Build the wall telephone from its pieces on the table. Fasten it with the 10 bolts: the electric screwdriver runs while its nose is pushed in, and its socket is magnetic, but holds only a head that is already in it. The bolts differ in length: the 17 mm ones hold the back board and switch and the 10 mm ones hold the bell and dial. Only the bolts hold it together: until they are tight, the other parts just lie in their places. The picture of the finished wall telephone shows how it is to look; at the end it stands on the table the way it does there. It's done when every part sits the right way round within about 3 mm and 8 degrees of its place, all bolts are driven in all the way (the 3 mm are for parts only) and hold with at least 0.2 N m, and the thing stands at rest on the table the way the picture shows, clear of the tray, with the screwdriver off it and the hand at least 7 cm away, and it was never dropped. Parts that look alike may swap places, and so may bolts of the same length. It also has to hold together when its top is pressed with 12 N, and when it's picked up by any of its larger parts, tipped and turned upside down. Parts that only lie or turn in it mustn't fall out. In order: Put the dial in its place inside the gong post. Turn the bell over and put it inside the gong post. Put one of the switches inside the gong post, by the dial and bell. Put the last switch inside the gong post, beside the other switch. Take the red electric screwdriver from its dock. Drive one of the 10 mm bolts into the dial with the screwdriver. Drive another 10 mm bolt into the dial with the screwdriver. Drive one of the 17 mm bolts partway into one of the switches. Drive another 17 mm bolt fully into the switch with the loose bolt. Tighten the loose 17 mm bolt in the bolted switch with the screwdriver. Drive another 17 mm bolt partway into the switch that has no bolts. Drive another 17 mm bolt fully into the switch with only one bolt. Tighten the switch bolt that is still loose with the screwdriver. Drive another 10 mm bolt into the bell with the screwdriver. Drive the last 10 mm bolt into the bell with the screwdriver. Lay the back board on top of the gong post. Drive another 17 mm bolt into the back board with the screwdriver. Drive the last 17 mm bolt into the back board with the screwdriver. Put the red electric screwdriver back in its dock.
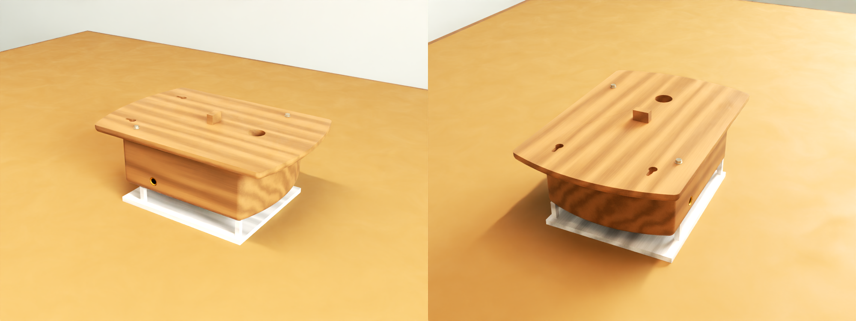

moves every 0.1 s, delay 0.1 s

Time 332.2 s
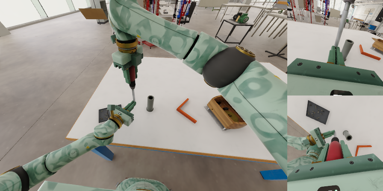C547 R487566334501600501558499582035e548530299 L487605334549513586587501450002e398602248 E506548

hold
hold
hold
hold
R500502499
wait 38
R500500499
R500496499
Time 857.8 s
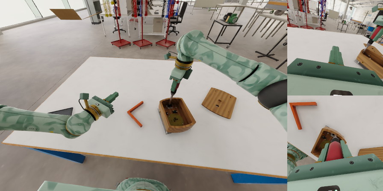C547 R541586344499600502557499582035e593545294 L466590336549511586587500450000e376548277 E506548

R500504500
hold
R500504499
hold
R500504499
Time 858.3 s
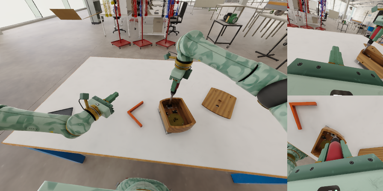C547 R541587344499600502557499582035e593545294 L466590336549511586587500450000e376548277 E506548

hold
R500505499
hold
R500504500
hold
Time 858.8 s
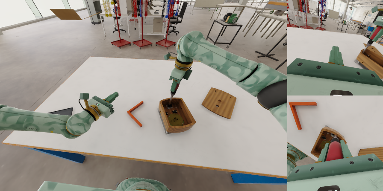C547 R541587344499600502557499582035e593546294 L466590336549511586587500450000e376548277 E506548

L506501500
R500504499 L517503499499502501500
R500505499 L529505498497504502500
L541507497496505503500e528505530
L548510496495505504500
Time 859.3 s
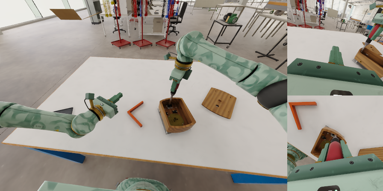C547 R541587344499600502557499582035e593546294 L475591336552514584585500447000e384550286 E506548

L551510496495506504500
L551510496496506504500e541506530
R500505499 L551510496496506504500
L552509496495506504500
L551510495495506504500e545502520
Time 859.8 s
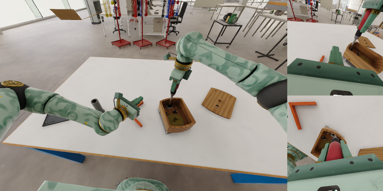C547 R541588344499600502557499582035e593546294 L501597334559524577579501439000e402554300 E506548

L548509495495506503500
L543508496496506503500
L533509497497505502500
L520511498498503501500
R500505500 L508512499
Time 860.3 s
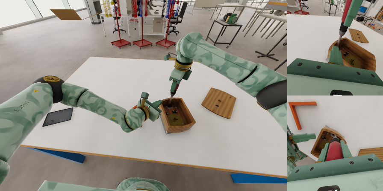C547 R541588344499600502557499582035e593546294 L525602332565533568572500431000e424556308 E506548

L502510499
L500506500
hold
hold
hold
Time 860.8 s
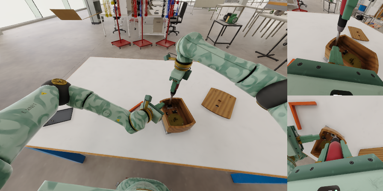C547 R541588344499600502557499582035e593546294 L528607332566534567572500430000e426558307 E506548

R500505499
hold
hold
L500501500
L499502500
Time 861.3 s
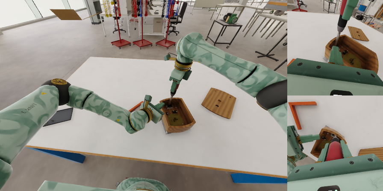C547 R541588344498600502557499582035e593546294 L527607332566534567572500430000e426558307 E506548

L499503500499500501500e502497502
L500503500
L501502500
L500502500
L499502500
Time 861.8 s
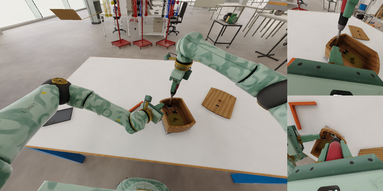C547 R541588344498600502557499582035e593546294 L527608332565535567572500430000e427558308 E506548

L499503500
L500503500500500500500
hold
hold
hold
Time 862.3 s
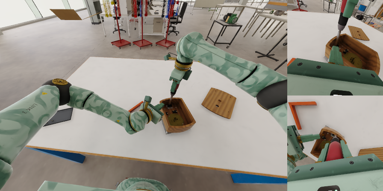C547 R541588344499600502557499582035e593546294 L527608332566534567572500430000e427558308 E506548

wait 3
R500504500
R500502500
R500500500
R500500499
R500500499
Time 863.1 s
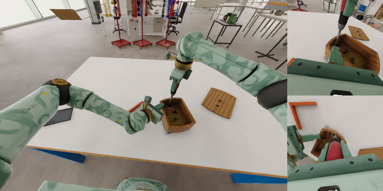C547 R541587344499600502557499582035e593545294 L527608332566534567572500430000e427558307 E506548

R500499500
R500499500
R500498499
R500497499
R500496499
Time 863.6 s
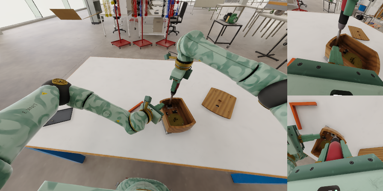C547 R541587344498600502557499582035e593545293 L527608332566534567572500430000e426558307 E506548

R500494499
R500493499
R500495500
hold
hold
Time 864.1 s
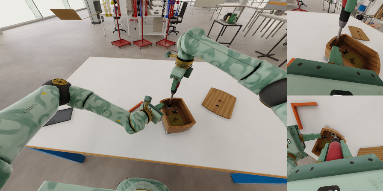C547 R541585344498600502558500582035e593544294 L527608332566534567572500430000e426558307 E506548

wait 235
R500497499 L499502500
R500490499 L499497500
R500482500 L499490499
R500474499 L500484499
R499469499 L500483499
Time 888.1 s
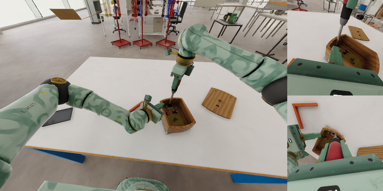C547 R541581344498600502557500582035e593541294 L527606332566534567572500430000e426557307 E506548

R500470499 L500484500
R500474499 L500486500
R500479500 L500492499
R499484500
R499490499
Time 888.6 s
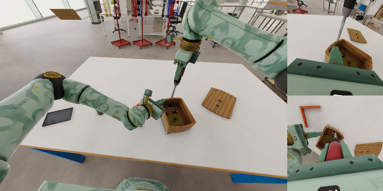C547 R541567344498600502557500582035e592531294 L527599332565535567572500430000e425552308 E506548

hold
hold
hold
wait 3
B500499500
B500495500
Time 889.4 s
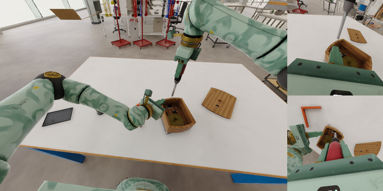C547 R541565344498600502557500582035e592529294 L527599332565535567572500430000e425552308 E506548

B501488500
B502482500
B502476500
B503469500
R501498499 B503463500
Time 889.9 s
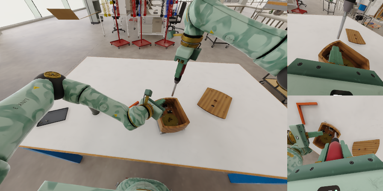C547 R541565344499600502557500582035e590529294 L527599332566535567572500430000e424552308 E506548

B504458500
B504453500
B504449500
B505445500
B506441500
